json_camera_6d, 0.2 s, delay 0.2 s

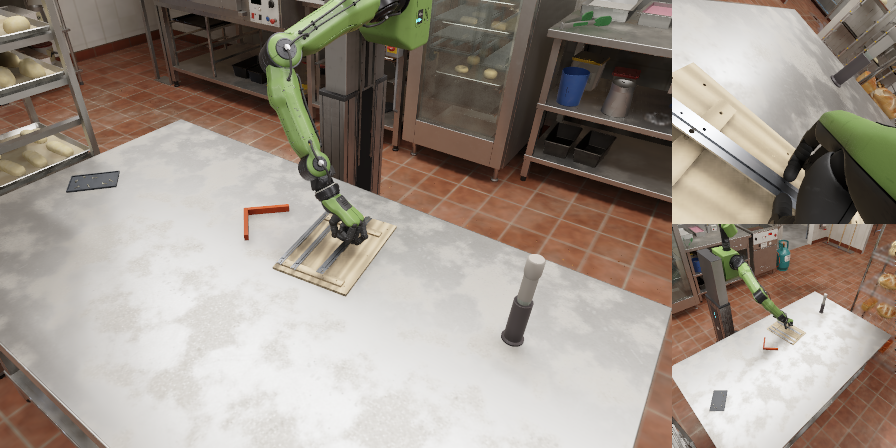R 29 52 1318, -7 88 47, 87 29 -41, 6, tips 17 32 106, 18 61 108, 6 45 63, -10 43 55. Base. Camera 845, 0 -81 -59
{"arm": {"position": [0.029, 0.052, 1.318], "rotation": [0.496, -0.378, 0.782, 0.865, 0.290, -0.410], "gripper": 0.006, "thumb": [0.017, 0.032, 0.106], "index": [0.018, 0.061, 0.108], "middle": [0.006, 0.045, 0.063], "ring": [-0.010, 0.043, 0.055]}, "base": [0.000, 0.000, 0.000]}

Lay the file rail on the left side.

{"arm": {"position": [0.030, 0.056, 1.320], "rotation": [0.496, -0.379, 0.781, 0.865, 0.291, -0.408], "gripper": 0.000, "thumb": [0.018, 0.036, 0.104], "index": [0.019, 0.056, 0.105], "middle": [0.006, 0.045, 0.063], "ring": [-0.010, 0.042, 0.056]}, "base": [0.000, 0.000, 0.000]}
